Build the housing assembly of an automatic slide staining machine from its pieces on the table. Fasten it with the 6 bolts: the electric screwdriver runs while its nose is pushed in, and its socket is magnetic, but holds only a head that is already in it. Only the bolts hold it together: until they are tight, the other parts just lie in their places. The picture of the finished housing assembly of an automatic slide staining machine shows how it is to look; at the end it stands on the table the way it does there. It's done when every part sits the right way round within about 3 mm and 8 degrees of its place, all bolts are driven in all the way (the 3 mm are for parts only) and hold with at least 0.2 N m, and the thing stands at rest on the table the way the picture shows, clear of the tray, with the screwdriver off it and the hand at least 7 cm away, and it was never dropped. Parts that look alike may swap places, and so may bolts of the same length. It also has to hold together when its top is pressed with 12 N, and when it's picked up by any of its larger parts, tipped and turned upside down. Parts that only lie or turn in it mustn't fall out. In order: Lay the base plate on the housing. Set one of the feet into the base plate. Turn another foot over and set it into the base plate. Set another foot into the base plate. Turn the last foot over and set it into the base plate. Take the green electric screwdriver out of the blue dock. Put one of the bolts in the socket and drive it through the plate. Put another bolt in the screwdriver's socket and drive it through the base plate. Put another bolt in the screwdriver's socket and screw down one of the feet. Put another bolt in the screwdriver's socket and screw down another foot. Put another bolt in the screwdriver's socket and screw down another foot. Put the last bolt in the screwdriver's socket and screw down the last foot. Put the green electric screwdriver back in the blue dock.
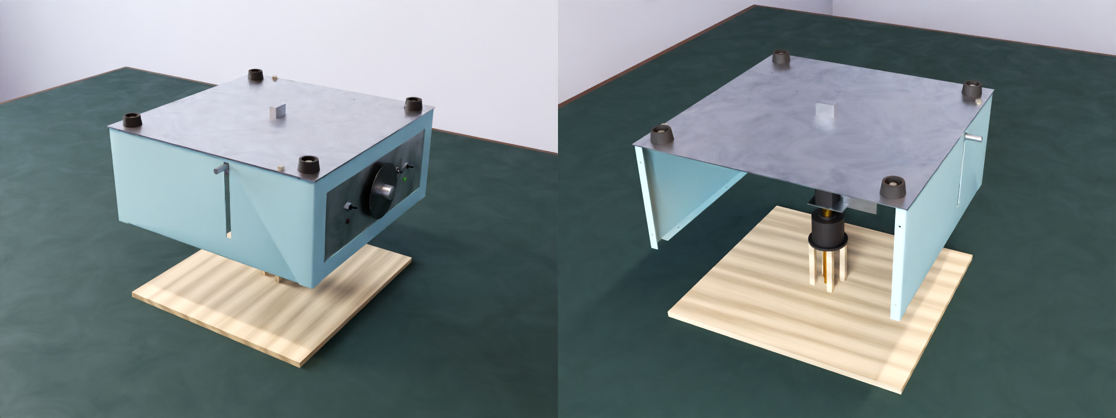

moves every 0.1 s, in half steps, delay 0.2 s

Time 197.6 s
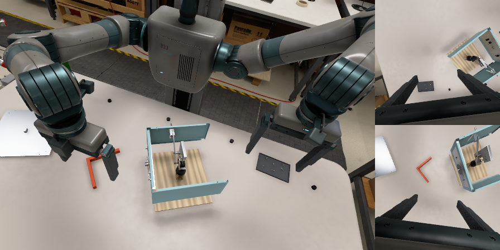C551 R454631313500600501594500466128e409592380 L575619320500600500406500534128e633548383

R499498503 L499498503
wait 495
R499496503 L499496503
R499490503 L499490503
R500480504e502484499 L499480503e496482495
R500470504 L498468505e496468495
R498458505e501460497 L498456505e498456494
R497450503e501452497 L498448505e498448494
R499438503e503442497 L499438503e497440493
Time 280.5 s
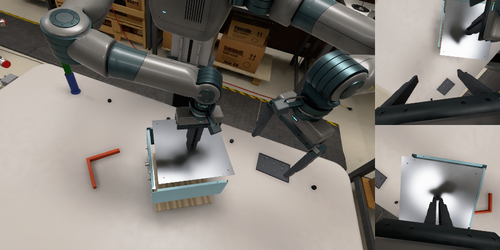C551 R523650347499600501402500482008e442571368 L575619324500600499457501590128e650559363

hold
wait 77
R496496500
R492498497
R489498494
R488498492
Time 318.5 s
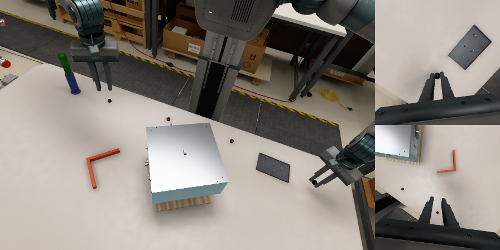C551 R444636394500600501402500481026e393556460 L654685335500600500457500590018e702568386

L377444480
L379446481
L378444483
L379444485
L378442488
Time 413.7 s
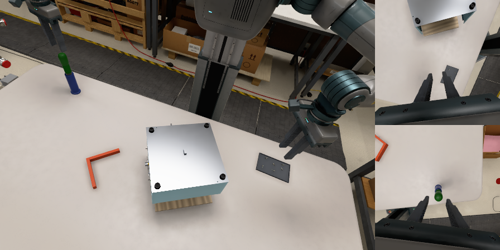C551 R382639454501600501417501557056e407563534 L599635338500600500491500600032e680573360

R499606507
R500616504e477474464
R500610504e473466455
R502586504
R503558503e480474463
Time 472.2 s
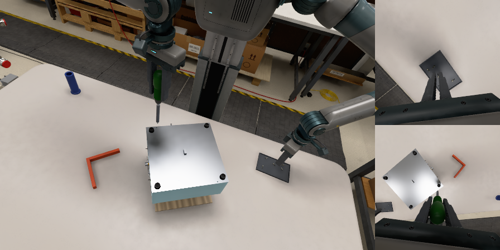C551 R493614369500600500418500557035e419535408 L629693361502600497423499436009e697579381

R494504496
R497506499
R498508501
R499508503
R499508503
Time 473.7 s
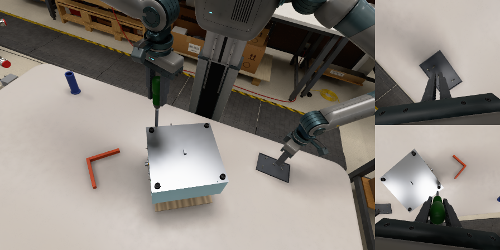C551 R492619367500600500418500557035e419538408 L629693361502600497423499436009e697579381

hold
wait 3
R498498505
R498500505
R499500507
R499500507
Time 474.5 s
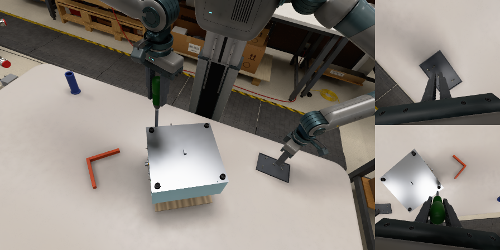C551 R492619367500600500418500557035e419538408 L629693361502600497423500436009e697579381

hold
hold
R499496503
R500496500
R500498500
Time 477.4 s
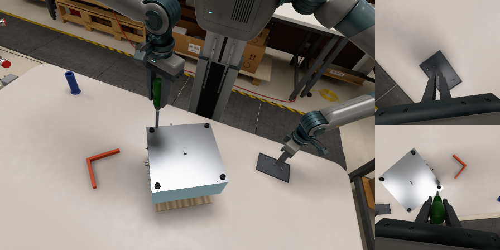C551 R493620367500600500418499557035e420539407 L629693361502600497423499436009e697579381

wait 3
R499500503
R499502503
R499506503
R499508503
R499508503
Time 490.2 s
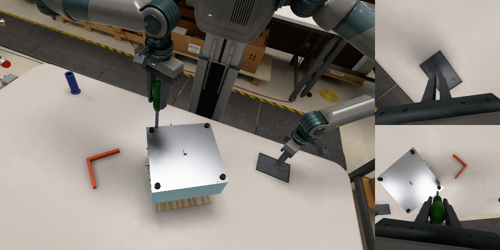C551 R493622367500600500418500557035e419564408 L629694361502600497423499436009e697580381

R499442503 L499538503
R499438503
R499450503 L500508504
R499470503
hold
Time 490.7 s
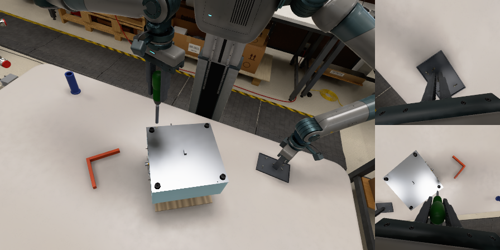C551 R493613367500600500418500557035e419559407 L629701360502600497426500433009e695585380

hold
hold
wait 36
R506496504 L499504503500500500491
R522494506
R546492507 L499498503
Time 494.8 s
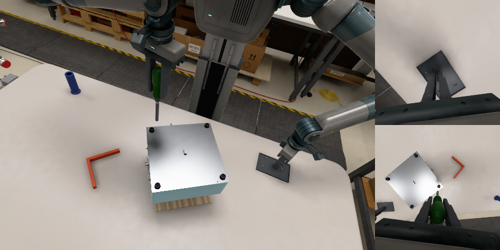C551 R493611367500600500418500557035e419557407 L629701360502600497426499433009e695585380

R578488507 L500486504
R604488507e574478433 L495468504
R620488509e586456425 L491450504503500501500e506478500
R628488512 L474440506507500506500
R627488515 L445436514518498518500
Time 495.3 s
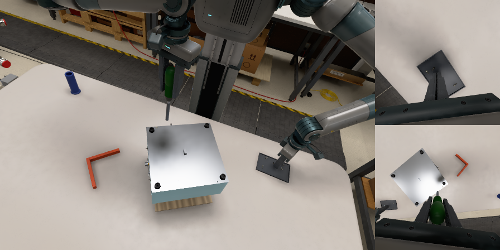C551 R504610368500600501418500557035e427556399 L629700361502600497425500433002e696584381

R626482513e609476433 L418432517530498531500
R626482511 L400434524544496544500
R626484511 L390436526554498551500
R628484512 L390436526558496556500
R628484512500498500500 L393434523559496558500
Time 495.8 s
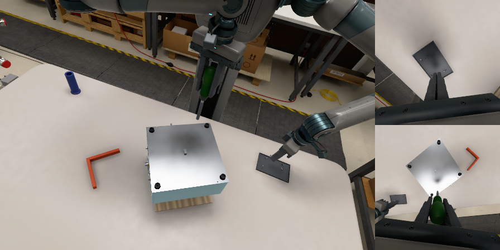C551 R531607370499600501418499557035e449549384 L618687363487598513426499432002e696578379

R626486513 L394434520559496560500
R623492514 L392432521560496562500
R610500515 L392428521560496562500
R594510513 L392422521559496560500
R567518509 L393416518557496554500
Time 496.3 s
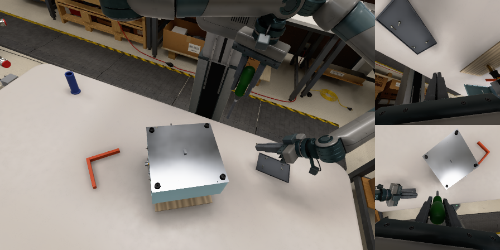C551 R559605371499600501417498556035e475546375 L596674368451572550428499431002e691583375

R540522507 L399416518550498547500e444570474
R518520506 L421424513535498533500
R507518506 L448438511521500519500
R502508504 L474460506
L489480505
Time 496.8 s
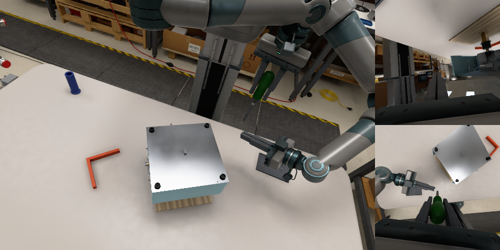C551 R573609373499600501417499556035e489548372 L575657371431526568430500429002e680597370

hold
hold
hold
L499498503500500500500
hold
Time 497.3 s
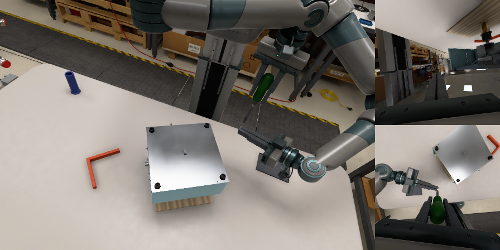C551 R573610373499600501417499556035e489549372 L572652371430520569430500429002e679598369

L500498504
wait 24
R499498503
R496512500
R494526496
R491532495
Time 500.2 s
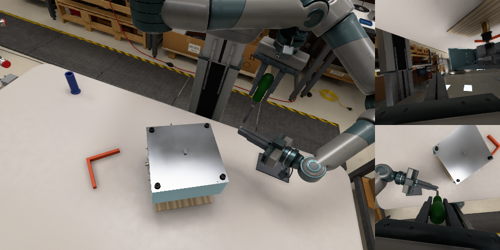C551 R573610373499600501417499556035e489549372 L572652372430520569430500429002e679598369

R495526498
R496514502
hold
hold
hold
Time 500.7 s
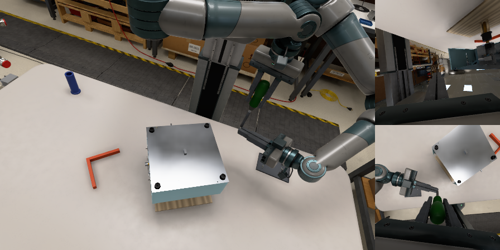C551 R572616372499600501417499556035e488553372 L572653372430520569430500429002e679598369

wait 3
R499498503
hold
R498498501
hold
R498498501
hold
hold
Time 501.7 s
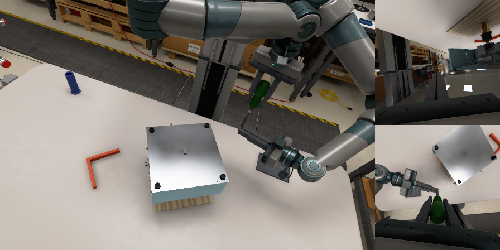C551 R572616371499600501417499556035e488553372 L572653372430521569430500429002e679598369

R500498504500488500500
R500498504500458500500
R500498504500428500500
R498498505499408498500
R498496505499402498500
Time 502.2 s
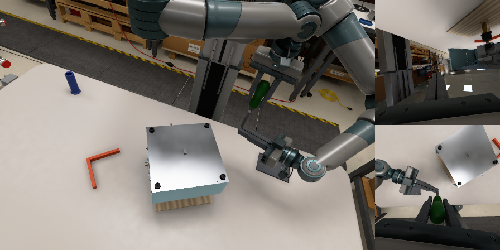C551 R572616371499600501411499545035e488553372 L572653372430520569430500429002e679598369

R497496503499400498500
R497498503500400500500
R499498503500400500500
R499498503500416500500
R499500503500454500500
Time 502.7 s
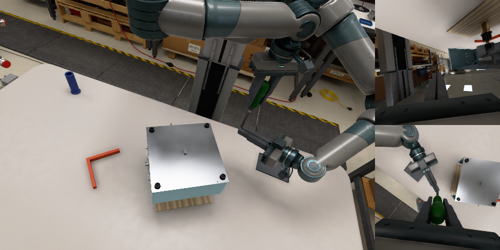C551 R572616372499600501403499474035e488553372 L572653372430521569430500429001e679598369

R499500503500490500500
R499498503
R497496503499506498500
hold
hold
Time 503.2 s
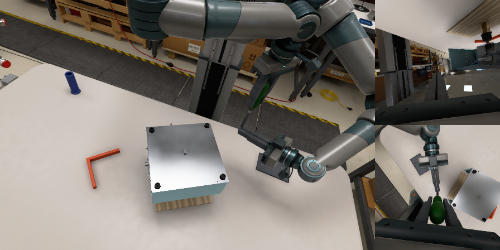C551 R572616371499600501413499451035e488553372 L572653372430521569430500429002e679598369

R499498503
hold
hold
hold
hold
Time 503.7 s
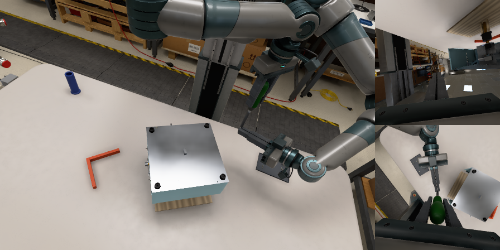C551 R572616371499600501412500452035e487553372 L572653372430521569430500429002e679598369

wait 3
R501498502
R501500502
hold
R500500500
hold
R499498503499502498500
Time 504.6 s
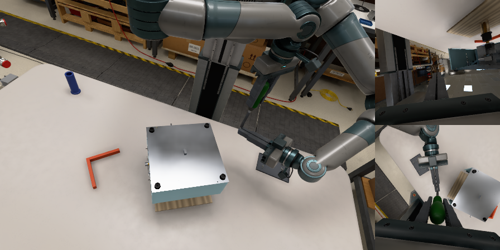C551 R572616371499600501412500452035e488553372 L572653372430521569430500429002e679598369

R499498503497524499500
R500498504497556499500
R500498504498582501500 L497496503
R499498503500596500500
R499498503499600498500
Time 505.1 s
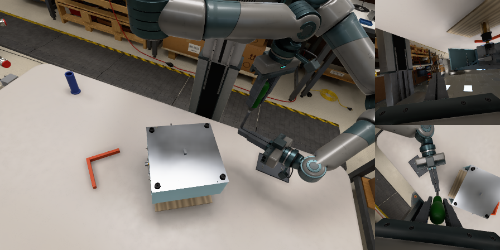C551 R572616371499600501407500463035e488553372 L572653371430521569430500429002e679598369

R499498503499600498500
R500498504499600498500
R500496504500600500500
R502498504500570500500
R500498504500528500500
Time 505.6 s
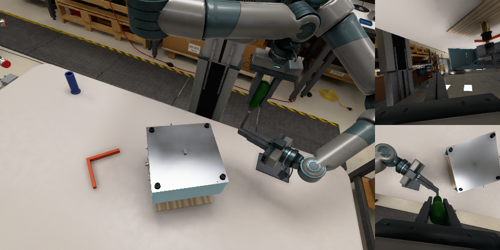C551 R572617371499600501406499533035e488553372 L571652372430520569430500429001e679598369

R499498503500500500500
R499494503
hold
hold
hold
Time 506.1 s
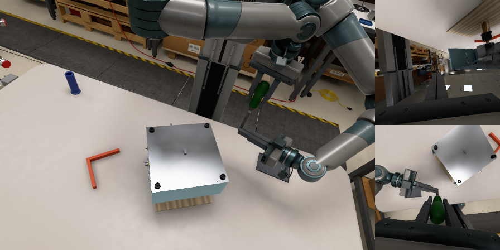C551 R572617371499600501418499557035e488552372 L571652372430520569430500429001e679598369

hold
hold
hold
hold
hold
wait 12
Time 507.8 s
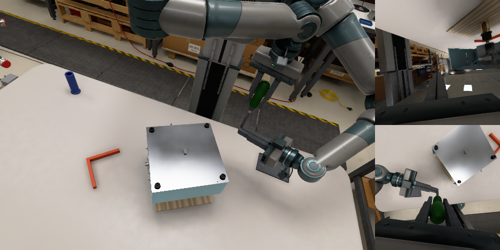C551 R572616371499600501418499557035e488552372 L571652372430520569430500429001e679598369

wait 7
L499498503500500500514
L499498503500500500510
hold
hold
hold
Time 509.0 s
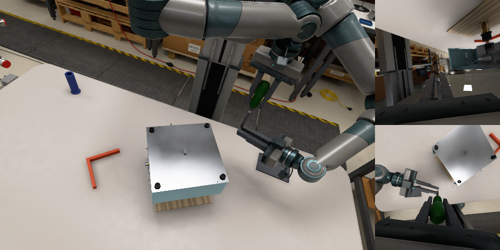C551 R572616371499600501418499557035e488552372 L571652371430520569430500429013e679598369

L508500494
R497494503 L519500483
R499484503 L533508475489500500500
R498470501 L543518474476500499503
R491462489 L552534479454502499500
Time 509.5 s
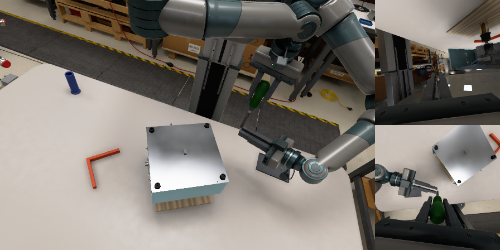C551 R572616371499600501418499557035e488552372 L573653370430520569430500429011e679598369

R481462471 L558548483434504497500
R467468440 L557556487418510495496
R456474414 L556558488408516493500
R446484395499500498500 L551554488407522489500
R440492386 L548550486407526484500
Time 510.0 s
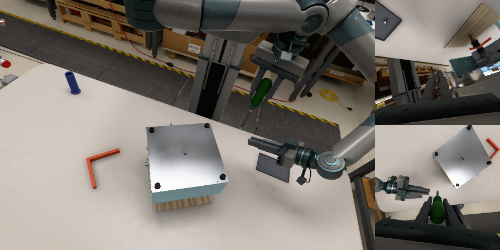C551 R569610365499600501418499557035e486548373 L585662365433547557427473437010e687591374

R437496385 L548544486410530481500
R438496387 L548542486415534477500
R442496392 L548540485419538473500
R448498396 L548540485424540469500e507486506
R451504403 L548542485427542465500
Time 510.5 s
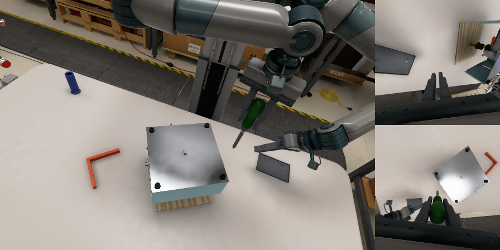C551 R557609340500600502418499557035e479548374 L596673362450583525413454480010e697580380

R455512412 L552546485429544460500
R463520431496500500500 L550548486435542458500
R472522453 L548548485444538458500
R482522473 L538544487457530464500
R489518489 L528540490472520475500
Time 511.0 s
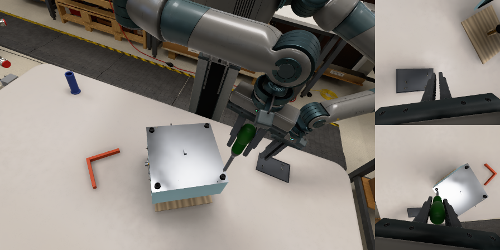C551 R548611321501600501418500557035e480549373 L606683359477597490406481527010e697581382

R495512498 L516536496486510486500
L510528498
R499500503 L503520501
L501510502499500498500
hold
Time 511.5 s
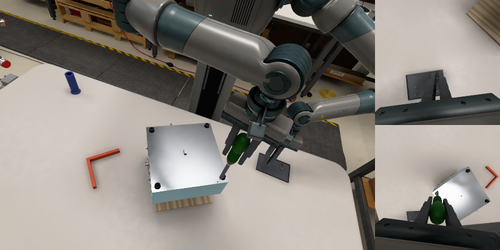C551 R546615318501600500418500557035e480551373 L611691357489597477408499539010e694588382

hold
hold
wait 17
R496498502
R490500498
R490502498
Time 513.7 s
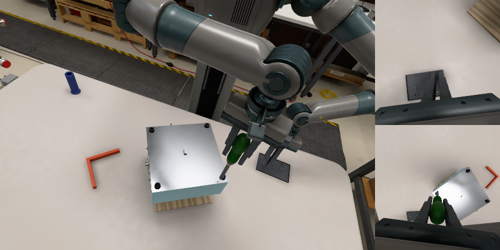C551 R546615318501600500418500557035e480551373 L611692357489597476408499539010e694589381

R493504499
R496504502
R497506503
R497504503
R497504503
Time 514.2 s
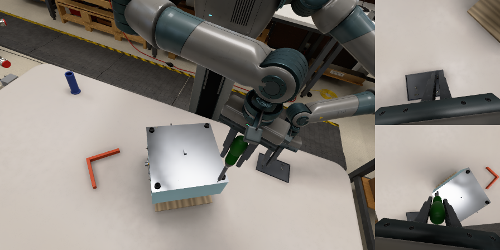C551 R545617317501600500418500557035e480552373 L611692357489597476408499539010e694589381

R499504503
R499504503
R500504504
R498504505
R498506505
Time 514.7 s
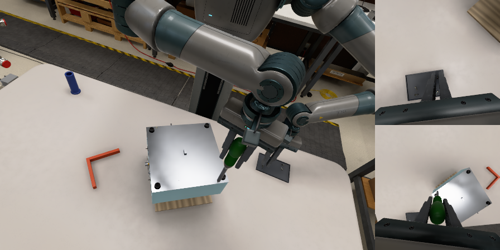C551 R545618317501600500418500557035e480553373 L611692357489597476408499539010e694589382

R497496503
hold
hold
hold
R500496504
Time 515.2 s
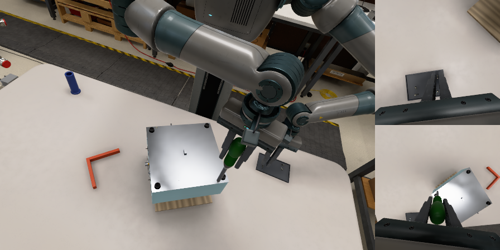C551 R544619317501600500418500557035e479553374 L611692357489597476408499539010e694589381

hold
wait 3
R498496505
R499496507
R501496508
hold
